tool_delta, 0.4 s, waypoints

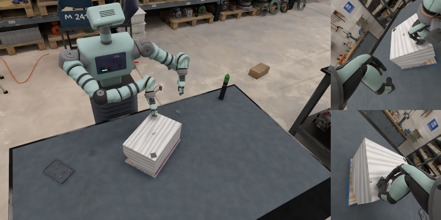R -21 981 986, 0 100 -1, 26 -1 -97, 5, tips 15 27 90, 15 52 91, 6 38 53. L 135 880 1083, 0 100 0, -10 0 99, 12, tips 14 -22 91, 15 -57 92, 5 -36 62. Base. Camera 1151, 4 69 72, 100 -5 0

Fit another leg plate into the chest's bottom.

R500492504500500500495t500505498i500495498m500500500 L500500500500500500499t500499500i499499500m500500500
